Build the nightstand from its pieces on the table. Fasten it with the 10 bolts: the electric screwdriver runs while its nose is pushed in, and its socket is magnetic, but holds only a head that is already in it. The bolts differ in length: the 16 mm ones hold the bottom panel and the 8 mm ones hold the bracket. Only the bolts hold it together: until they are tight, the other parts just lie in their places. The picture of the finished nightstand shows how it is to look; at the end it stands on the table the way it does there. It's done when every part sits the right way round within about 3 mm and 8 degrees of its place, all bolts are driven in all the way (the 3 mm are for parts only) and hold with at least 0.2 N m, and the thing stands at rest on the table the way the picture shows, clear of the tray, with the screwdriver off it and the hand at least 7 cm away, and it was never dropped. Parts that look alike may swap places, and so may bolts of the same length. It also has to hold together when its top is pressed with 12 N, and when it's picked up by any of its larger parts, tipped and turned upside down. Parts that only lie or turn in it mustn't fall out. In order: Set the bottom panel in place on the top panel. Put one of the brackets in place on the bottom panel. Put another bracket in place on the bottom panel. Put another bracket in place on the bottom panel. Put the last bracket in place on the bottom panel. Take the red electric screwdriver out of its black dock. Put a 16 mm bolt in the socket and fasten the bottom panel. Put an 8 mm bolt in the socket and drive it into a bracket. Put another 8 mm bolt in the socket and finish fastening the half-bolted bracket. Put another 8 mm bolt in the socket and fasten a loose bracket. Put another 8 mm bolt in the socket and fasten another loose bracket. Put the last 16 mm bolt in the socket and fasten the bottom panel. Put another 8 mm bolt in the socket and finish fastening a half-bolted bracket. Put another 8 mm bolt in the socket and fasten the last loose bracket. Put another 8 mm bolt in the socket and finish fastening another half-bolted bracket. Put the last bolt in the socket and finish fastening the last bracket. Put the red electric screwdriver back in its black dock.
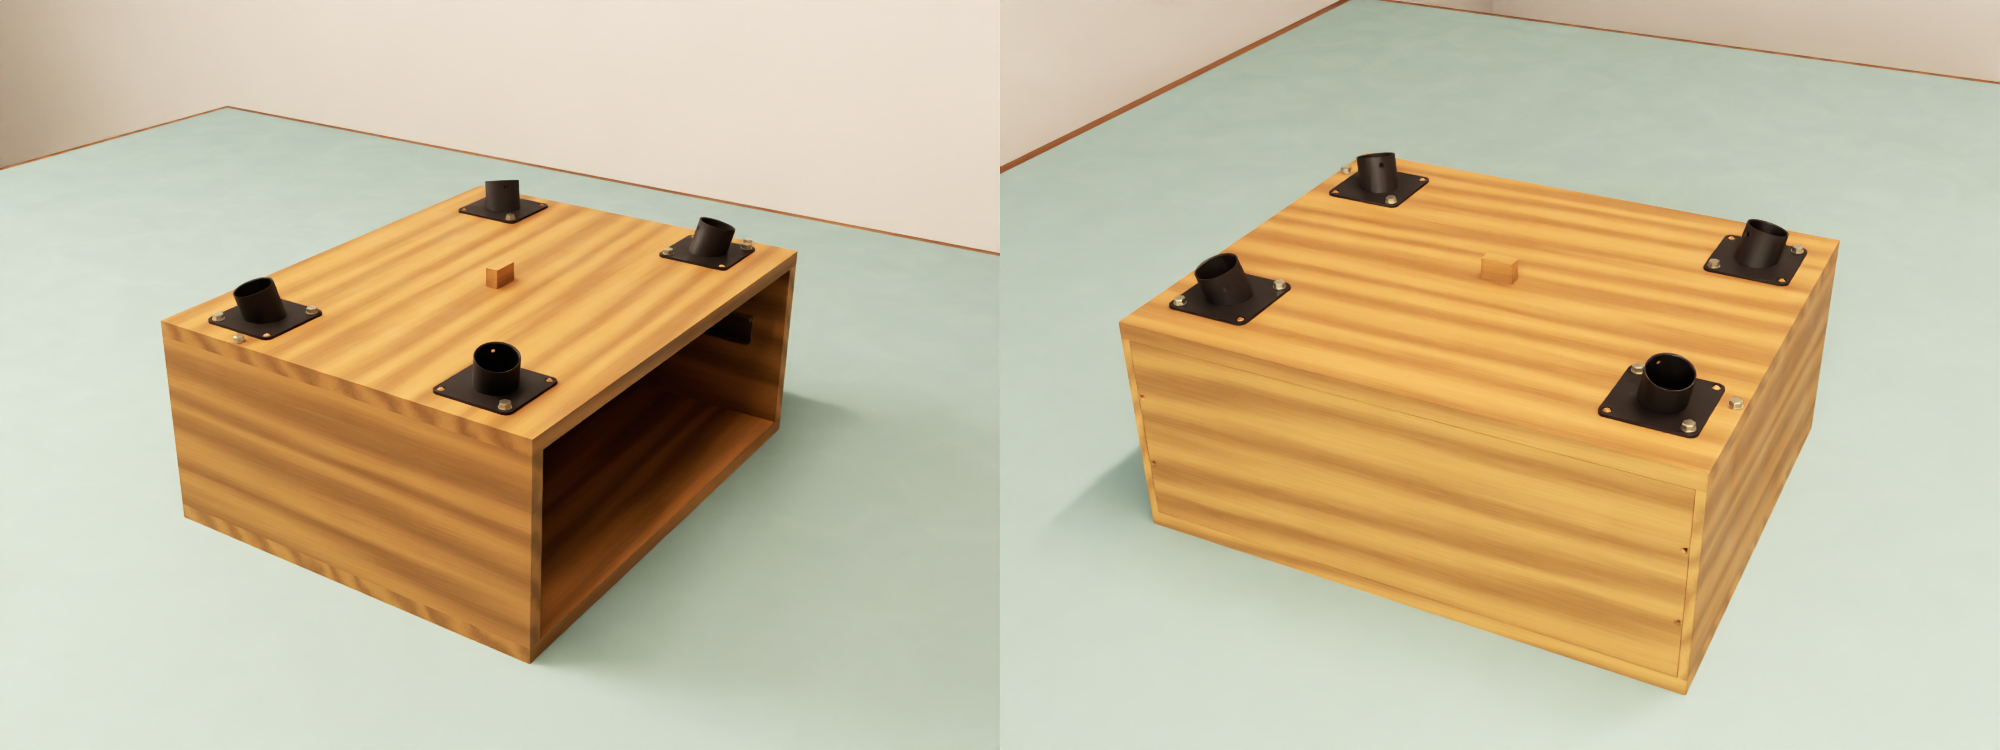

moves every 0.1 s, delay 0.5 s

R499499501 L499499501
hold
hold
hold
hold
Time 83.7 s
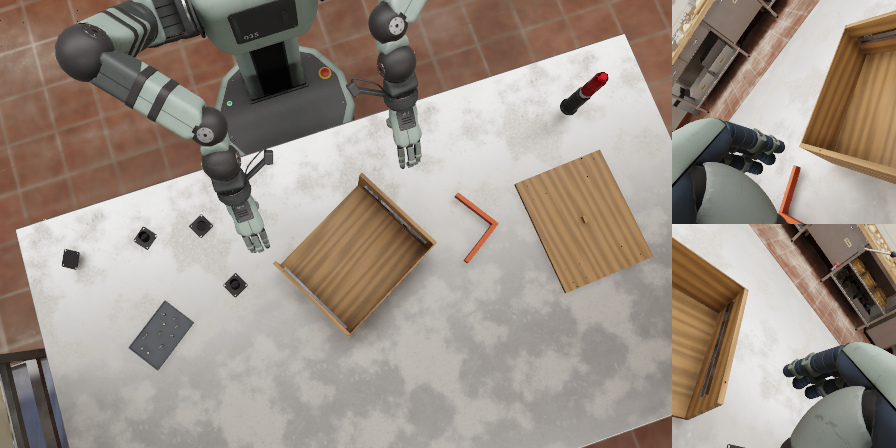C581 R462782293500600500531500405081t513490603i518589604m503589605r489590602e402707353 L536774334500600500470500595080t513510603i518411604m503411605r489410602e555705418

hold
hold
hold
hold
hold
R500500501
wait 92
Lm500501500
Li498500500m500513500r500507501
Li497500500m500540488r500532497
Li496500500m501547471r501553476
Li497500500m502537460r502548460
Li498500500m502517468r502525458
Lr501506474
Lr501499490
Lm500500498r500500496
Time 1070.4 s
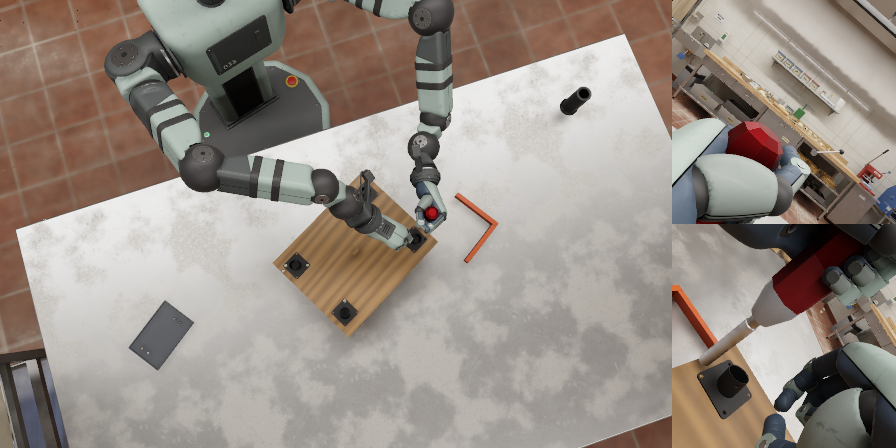C581 R537804288514599492586484452000t515531591i516548592m506537562r492533555e441746315 L545778286440490421420509560000t530445585i516471560m504472560r492475556e551749393

L499506501
hold
hold
hold
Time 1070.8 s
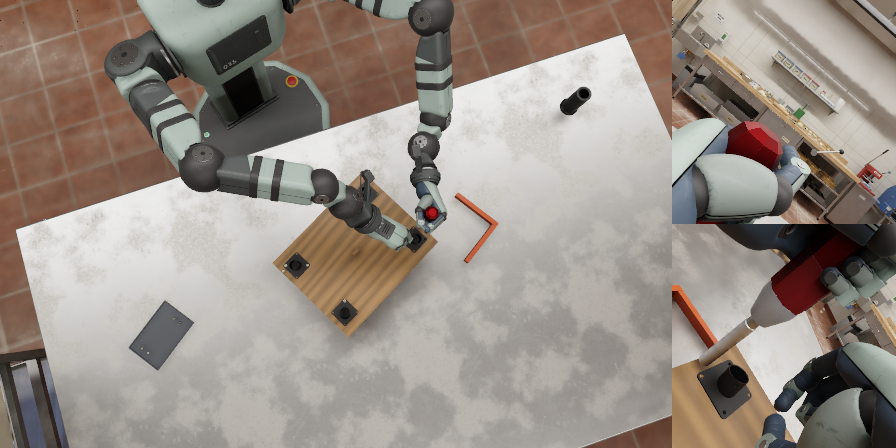C581 R537804288514599492586484452000t515531591i516548592m506537562r492533555e441746315 L545778286440490421420509560000t530445585i516471560m504472560r492475556e551749393

Lt499494497
L500506501
hold
hold
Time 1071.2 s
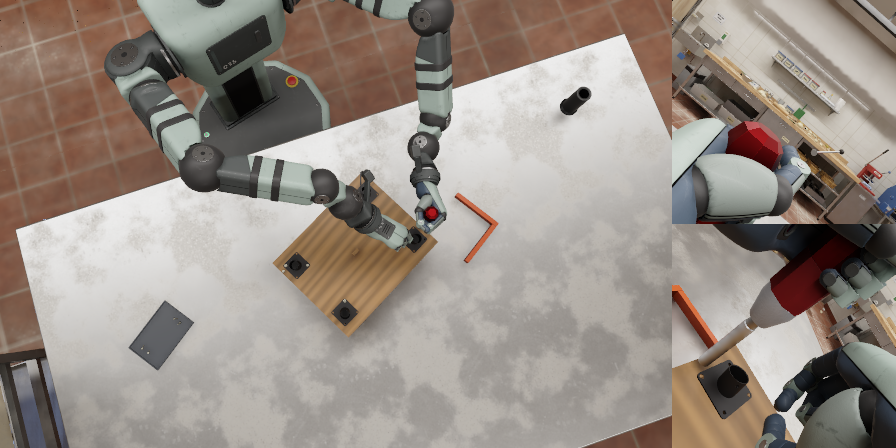C581 R537804288514599492586484452000t515531591i516548592m506537562r492533555e441746315 L545778286440490421420509560000t530445585i516471560m504472560r492475556e551749393

hold
hold
hold
L499506501t498495496
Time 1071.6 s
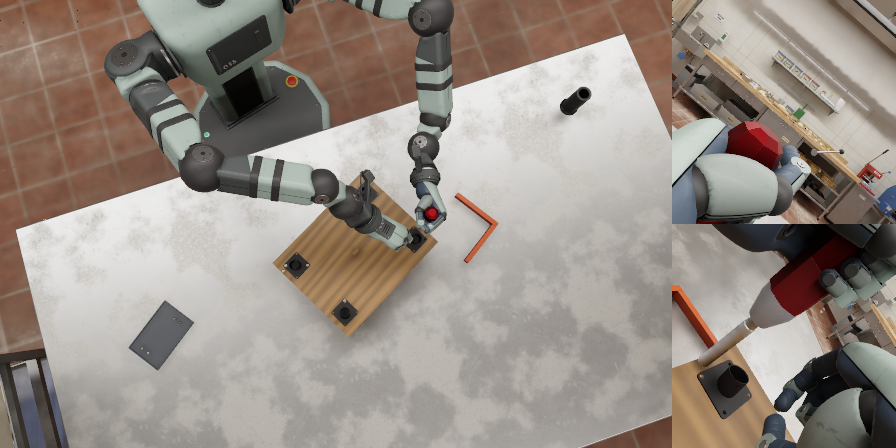C581 R537804288514599492586484452000t515531591i516548592m506537562r492533555e441746315 L545778286440490421420509560000t531445585i516471560m504472560r492475556e551750393

hold
hold
Lt498495497
Lm501490489
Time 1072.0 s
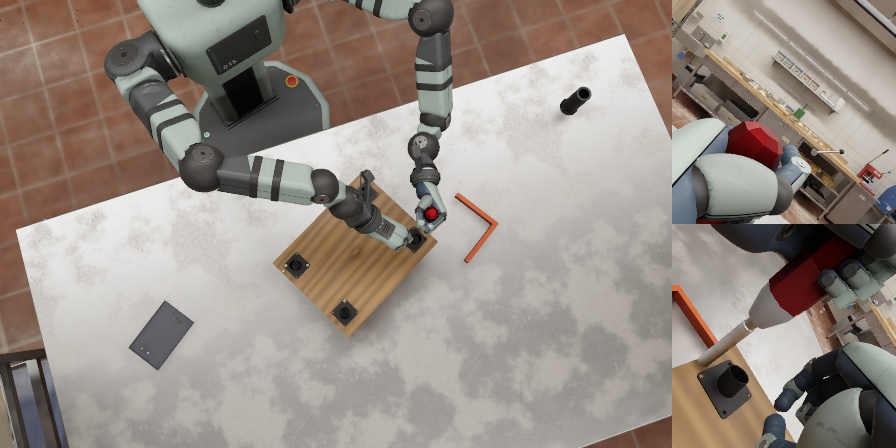C581 R537804288514599492586484452000t515531591i516548592m506537562r492533555e441746315 L545779286440490421420509560000t531445586i516471560m504472560r492475556e551750393

L500506501
Lt498495498
Lm500490489
hold
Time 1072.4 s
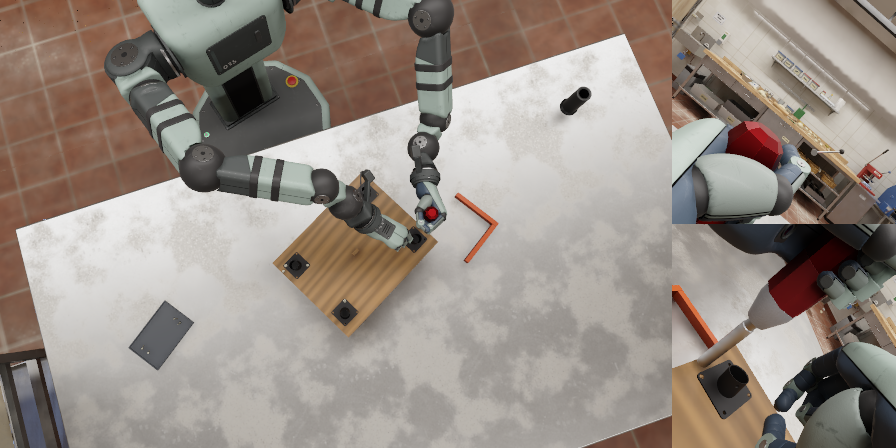C581 R537804288514599492586484452000t515531591i516548592m506537562r492533555e441746315 L545779286440490421420509560000t531445585i516471560m504472560r492475556e551750393

hold
hold
L499506501t497495497
Lm499490489
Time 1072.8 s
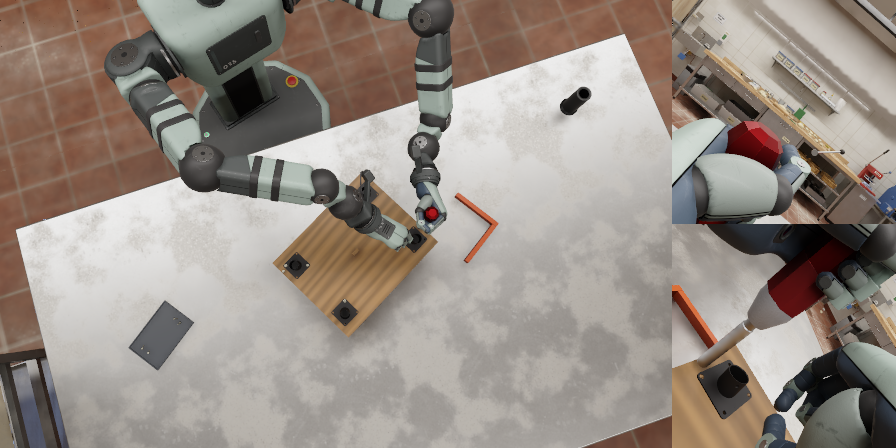C581 R537804288514599492586484452000t515531591i516548592m506537562r492533555e441746315 L545779286440491420420509559000t531445585i517471561m505472560r492475556e551750393

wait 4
Li501492485
hold
hold
Lm500490489
L499504501
L499501501
L500494501
L500487501
L499480501r500490487
L498474502
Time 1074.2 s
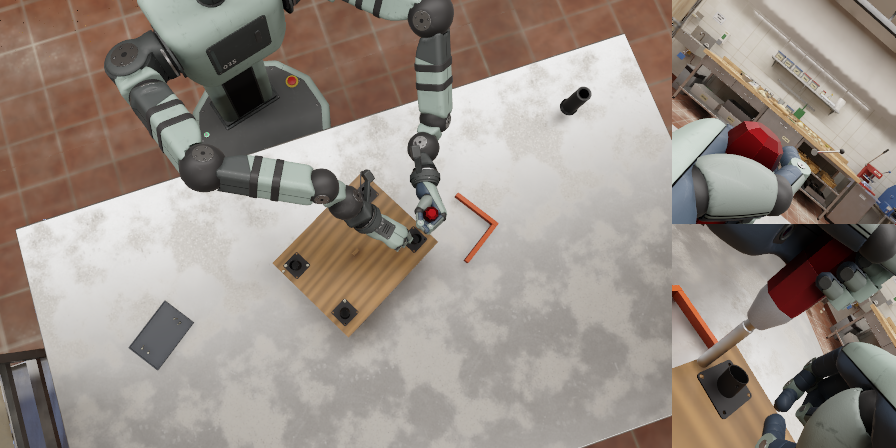C581 R537804288514599492586484452000t515531591i516548592m506537562r492533555e441746315 L545779286440491421420509560000t530445586i516471561m504472560r492475556e551750393

L497479502t498495496
L498486501i502492484
L498492500
Lr499490487
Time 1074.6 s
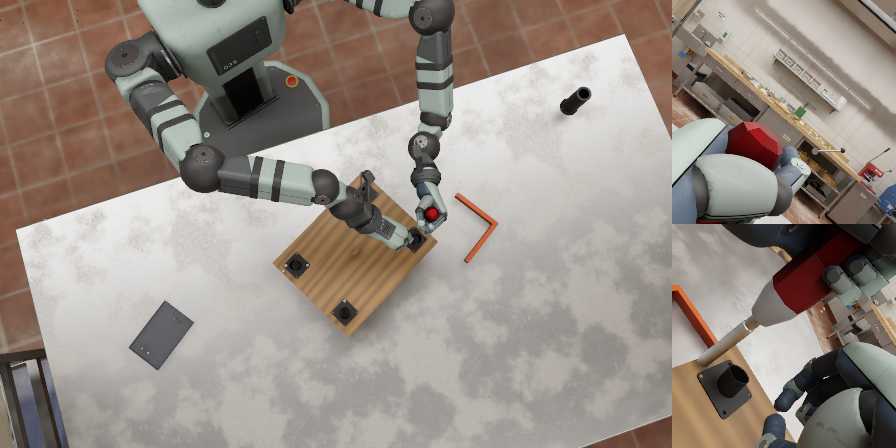C581 R537805288514599492586484452000t515531591i516548592m506537562r492533555e441746315 L545777286440490421420508560000t530445586i516471561m504472560r492475556e551748394

hold
Lt498496498
hold
hold
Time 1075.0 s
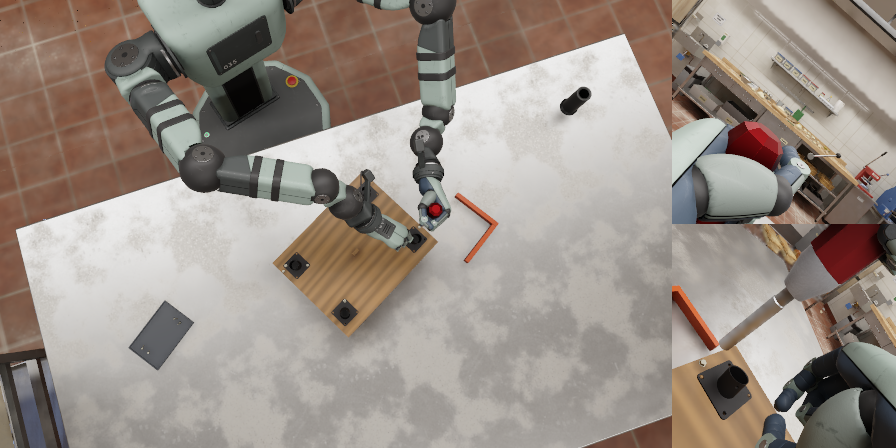C581 R537804288514599492586484452000t515531591i516548592m506537562r492533555e441746314 L545769286440490421420508560000t530445585i516471561m504472560r493475556e551743396

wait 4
Lt499496498
Lm501490489
hold
hold
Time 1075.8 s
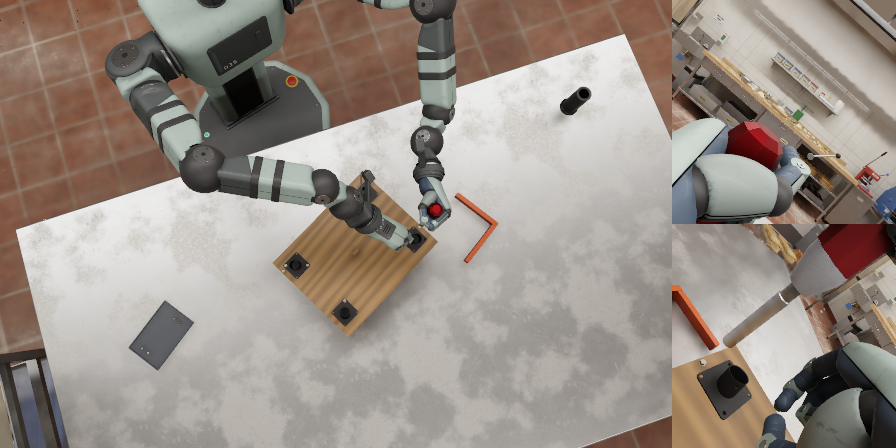C581 R537805288514599492586484452000t515531591i516548592m506537562r492533555e441746314 L545768286440490421420508560000t531445585i516471560m505472560r493475556e551742397

Lm500490489
hold
hold
hold
Lt498495497
hold
hold
hold
hold
hold
Lm499490489
hold
hold
hold
hold
Lr499490487
Li501491485m500490489
hold
hold
hold
hold
Lt498495497
hold
hold
Lm501490489
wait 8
Lm500490490
hold
Li502492485
hold
Lt497494497m499490489
hold
hold
hold
hold
hold
Lt498494496
hold
Lm500490489
hold
hold
hold
Lm501490490
hold
hold
hold
hold
hold
Lm500490489
hold
Lt499495497
hold
hold
R494499499 L500497505
R487499496500499500500 L503495511500498499500m499490489
R477499491500498501500 L507492522500495499500
R468499486500497501500 L509489531501492499500
R460498483501496501500 L513486539500490499500
R454498481501496502500 L515484543500490499500
R451499480501496502500e459500485 L515485542500490499500
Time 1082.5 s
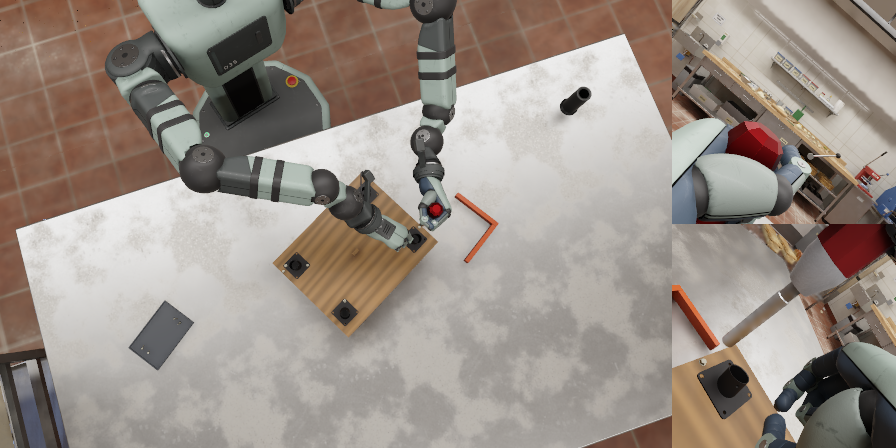C581 R537805288514599492586484452000t515531591i516548592m506537562r492533555e440746314 L546768287440490421420508560000t531445585i517471560m505472560r492475556e551742397

R451499479501495502500 L513487537500491499500t498495497
R452499479501495502500 L509491526501494500500
R452499478501495502500 L505493516501496500500m500490490
R452499479501495502500 L502496508
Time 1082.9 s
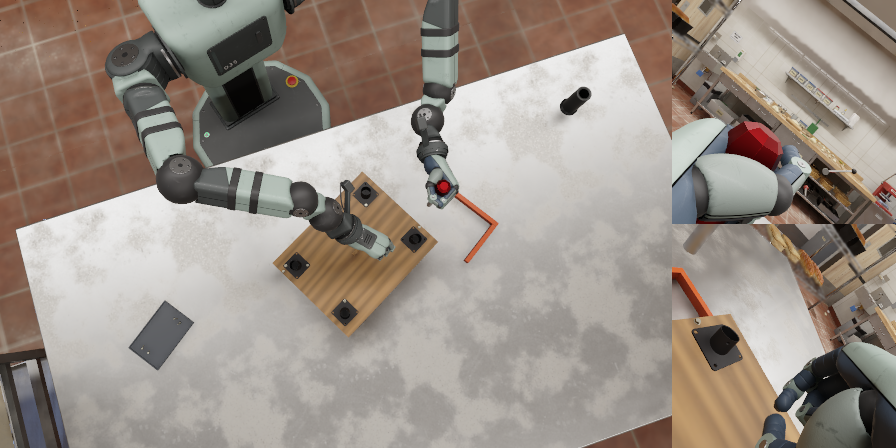C581 R524804282513599493589485456000t515531591i516548592m506537562r492533555e429744308 L551764298449490415414509550000t531445586i516471560m504472560r492475556e554737409

R451499479501495502500e466504497
R451499479501496502500
R451500478501496502500 Lm501490489r500490487
R451499479500495503500
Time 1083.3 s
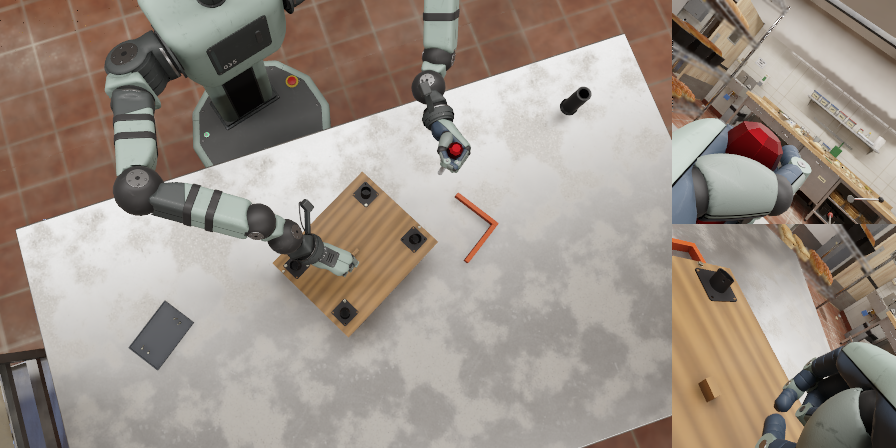C581 R504804273511599495592488462000t515531591i516548592m506537562r492533555e410743303 L557759314460491409408509539000t531445585i516471560m504472560r492475556e555734425

R451499479500495503500
R452500480501495502500
R453503480501496502500 Lt497495497
R458510483501496502500
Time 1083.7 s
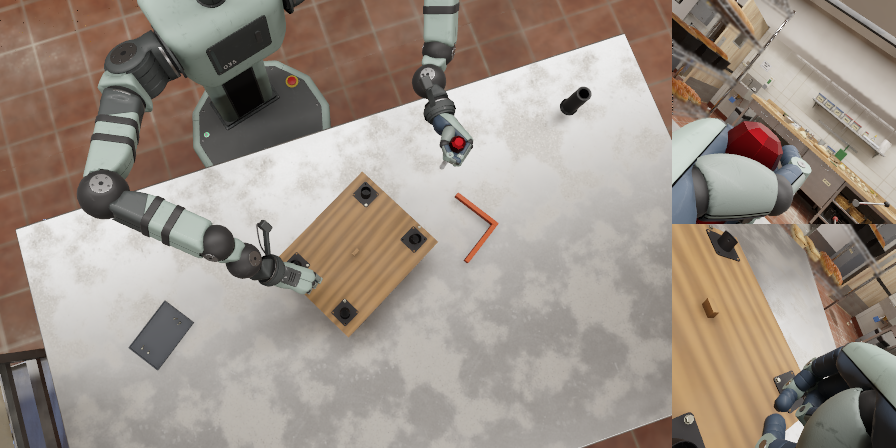C581 R483804264508600497594491468000t515531591i516548592m506537562r492533555e394744302 L558759315462491408408509537000t531445585i516471560m504472560r492475556e555733427

R465519485501496502500e494512498
R472530488500496502500 Lm500490490r499490487
R477539490500496502500
R482541493500496502500 Li501491485m499490490
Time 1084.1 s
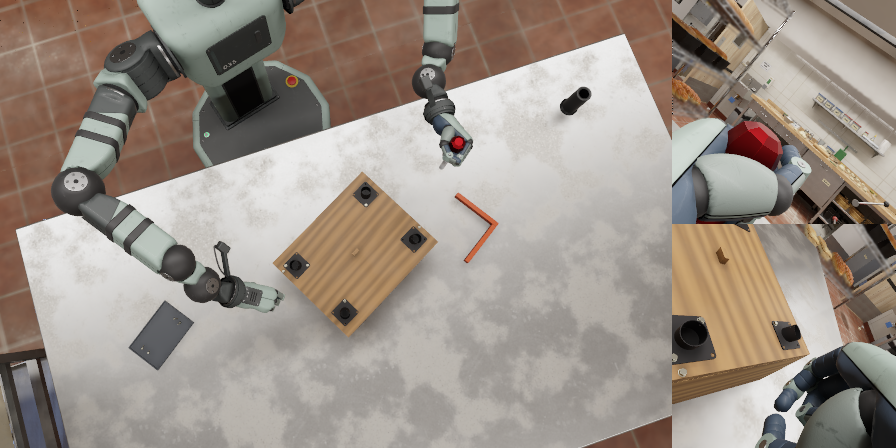C581 R463804255505600498597495475000t515531591i516548592m506537562r492533555e383744304 L558759315462491408408509538000t531445585i517471560m505472560r493475556e555733427

R486537495500497502500
R490527497500498501500
R493516498
R496507500500499500500
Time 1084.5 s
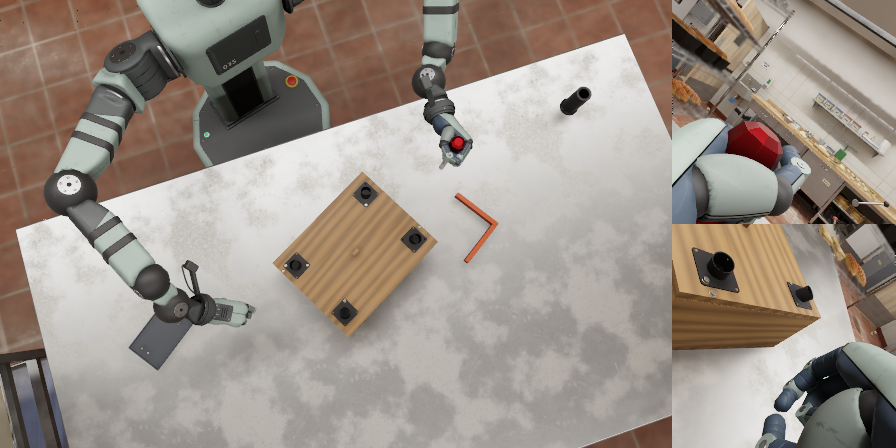C581 R448810248503600499598497480000t515531591i516548592m506537562r492533555e379748304 L558759315462491408408509538000t530445585i517471560m505472560r493475556e555733427

hold
hold
R500499501
hold
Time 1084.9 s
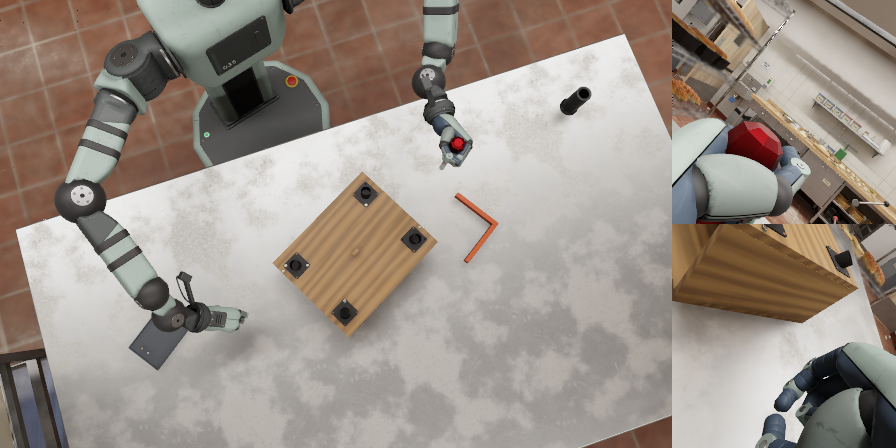C581 R441828245500600500599500486000t515531591i516548592m506537562r492533555e380755302 L558759315462491408408509538000t530445585i516471560m504472560r493475556e555733427

hold
Lm501490489
B499498500
B497490500
B494477500
B491464500
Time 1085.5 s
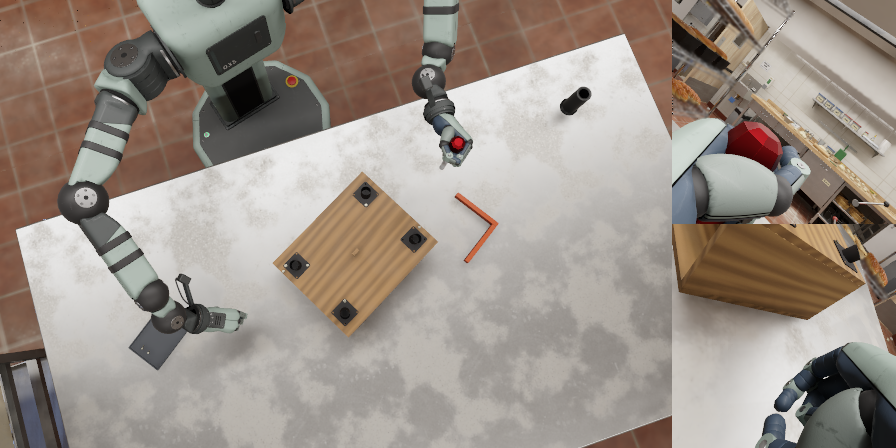C581 R440830244500600500599500487000t515531591i516548592m506537562r492533555e381756302 L558759315462491408408509538000t530445585i516471560m504472560r493475556e555733427

B488454500
B486446500
Li502492485 B484440500
Lt499495497m500490489r499490488 B484438500
B484439500
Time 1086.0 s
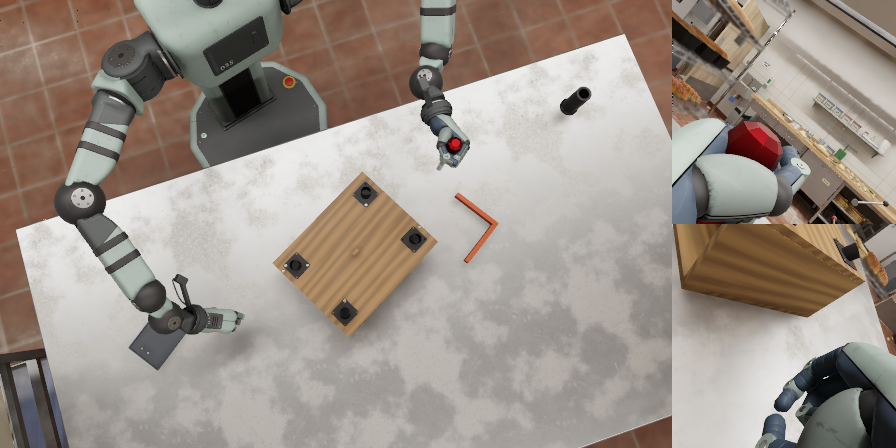C581 R437830244500600500599500487000t515531591i516548592m506537562r492533555e377756300 L556759315462490408408508537000t530445585i516471560m505472560r493475556e551733426

B485443500
B486449500
B489459500
Lm499490490 B492469500
